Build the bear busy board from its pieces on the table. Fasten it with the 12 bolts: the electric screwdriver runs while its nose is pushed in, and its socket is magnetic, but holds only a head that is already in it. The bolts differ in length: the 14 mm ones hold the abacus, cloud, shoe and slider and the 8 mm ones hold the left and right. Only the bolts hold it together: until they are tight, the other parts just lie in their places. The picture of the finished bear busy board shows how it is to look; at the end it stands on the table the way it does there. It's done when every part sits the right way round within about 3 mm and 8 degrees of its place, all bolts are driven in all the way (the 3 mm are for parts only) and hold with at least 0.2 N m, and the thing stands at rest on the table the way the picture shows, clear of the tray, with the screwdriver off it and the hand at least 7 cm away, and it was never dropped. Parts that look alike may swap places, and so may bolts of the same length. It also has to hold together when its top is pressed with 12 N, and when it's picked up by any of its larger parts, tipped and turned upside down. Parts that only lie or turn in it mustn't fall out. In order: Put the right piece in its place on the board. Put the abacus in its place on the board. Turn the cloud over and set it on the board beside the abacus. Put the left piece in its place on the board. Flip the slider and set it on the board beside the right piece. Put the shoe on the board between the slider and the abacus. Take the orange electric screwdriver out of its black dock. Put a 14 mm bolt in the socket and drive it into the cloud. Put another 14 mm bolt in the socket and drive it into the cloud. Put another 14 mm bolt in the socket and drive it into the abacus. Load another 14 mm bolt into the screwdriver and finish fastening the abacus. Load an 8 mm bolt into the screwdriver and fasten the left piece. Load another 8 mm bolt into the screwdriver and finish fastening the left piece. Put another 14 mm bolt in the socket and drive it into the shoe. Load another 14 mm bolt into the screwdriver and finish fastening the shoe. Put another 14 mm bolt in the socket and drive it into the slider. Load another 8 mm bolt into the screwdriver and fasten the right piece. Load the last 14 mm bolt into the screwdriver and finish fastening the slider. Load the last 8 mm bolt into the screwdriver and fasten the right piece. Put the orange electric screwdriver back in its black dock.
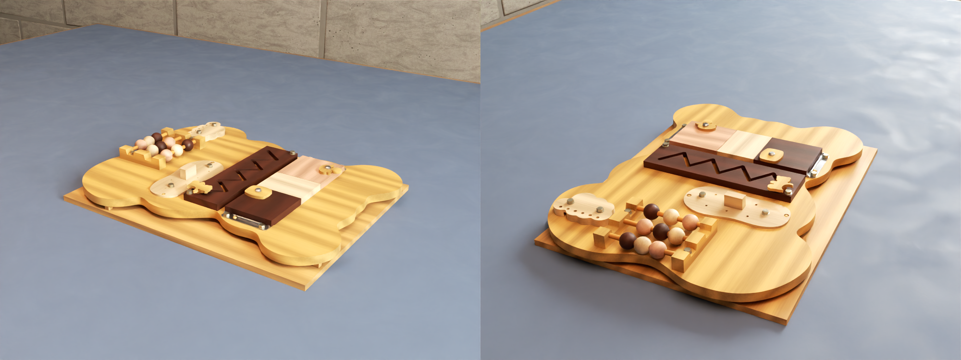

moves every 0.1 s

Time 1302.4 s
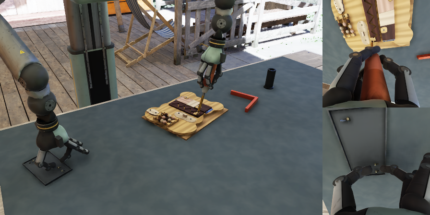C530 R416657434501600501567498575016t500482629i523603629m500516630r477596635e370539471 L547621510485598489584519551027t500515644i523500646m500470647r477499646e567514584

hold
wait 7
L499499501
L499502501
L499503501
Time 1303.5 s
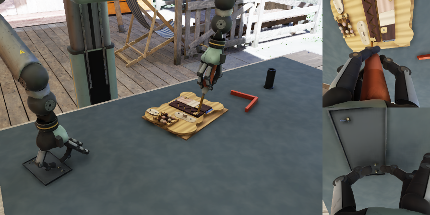C530 R416656434501600501567498575016t500482629i523603629m500516630r477596635e370539471 L547622510485598489584519551027t500515644i523500646m500470647r477499646e567515584

L499502502
L499501502
L499499501500500499500
L498498500501500497500
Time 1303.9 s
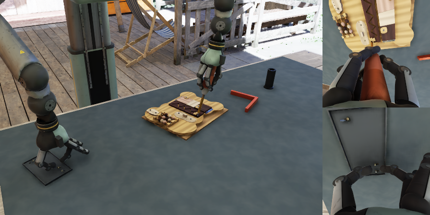C530 R416656434501600501567498575016t500482629i523603629m500516630r477596635e370539471 L547623510486598489584518551027t500515644i523500646m500470647r477499646e567515583

L495497499503500496500
L493497497504500495500
L491496495504500493500
L490496495504500492500
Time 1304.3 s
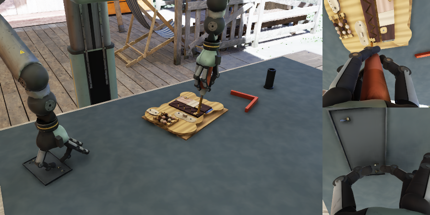C530 R416657434501600501567498575016t500482629i523603629m500516630r477596635e370539471 L544622508495600495585507552027t500515644i523500646m500470647r477499646e564515577

L490496496505500492500
L491497496505500492500
L490497495505500492500
L491498495504500493500e485497475
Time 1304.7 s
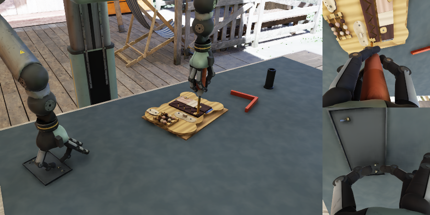C530 R416657434501600501567498575016t500482629i523603629m500516630r477596635e370539471 L540622506507600502585493552027t500515644i523500646m500470647r477499646e559514566

Re504501500
hold
hold
hold
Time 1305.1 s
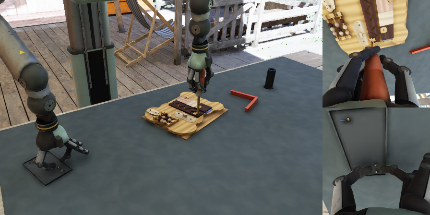C530 R416657434501600502567498575016t500482629i523603629m500516630r477596635e370539471 L539622506509600503585491551027t500515644i523500646m500470647r477499646e556512563

hold
hold
hold
hold
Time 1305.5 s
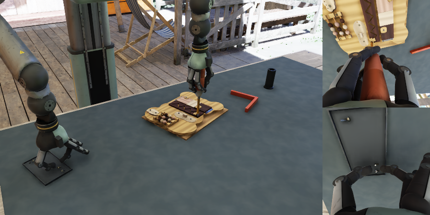C530 R416657434501600501567498575016t500482629i523603629m500516630r477596635e370539471 L539622506509600503585491551027t500515644i523500646m500470647r477499646e556512563

hold
hold
hold
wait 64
L500500501
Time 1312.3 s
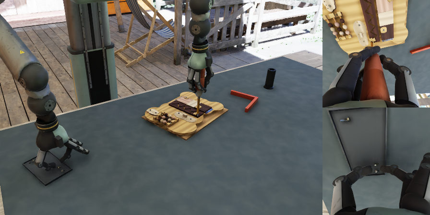C530 R416657434501600501567498575016t500482629i523603629m500516630r477596635e370539471 L539622506509600503585491551027t500515644i523500646m500470647r477499646e556512563

L500502501
L500503501
L500502501
L499501501
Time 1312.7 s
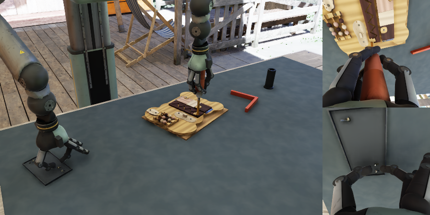C530 R416657434501600501567498575016t500482629i523603629m500516630r477596635e370539471 L539623505509600503585491551027t500515644i523500646m500470647r477499646e556513562

L499502501
L500503501
Li500499500
L500503501
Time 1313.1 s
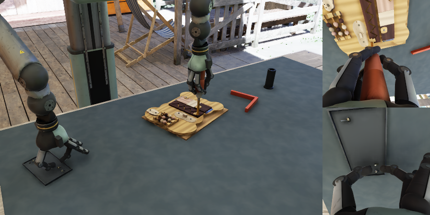C530 R416657434502600501567498575016t500482629i523603629m500516630r477596635e370539471 L539624505509600503585491551027t500515644i523500646m500470647r477499646e556514562

hold
hold
L500503502
hold
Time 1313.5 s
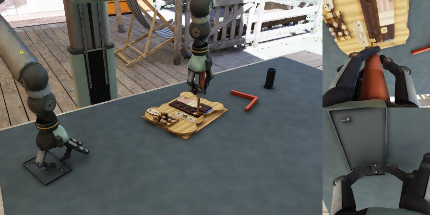C530 R416657434502600501567498575016t500482629i523603629m500516630r477596635e370539471 L539624505509600503585491551027t500515644i523500646m500470647r477499646e556514562

hold
hold
hold
Le503532510
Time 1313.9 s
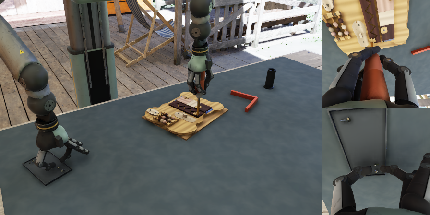C530 R416657434502600501567498575016t500482629i523603629m500516630r477596635e370539471 L539624505509600503585491551027t500515644i523500646m500470647r477499646e556514562

L499503501
hold
R500498501500493500500
R499499501500482500500
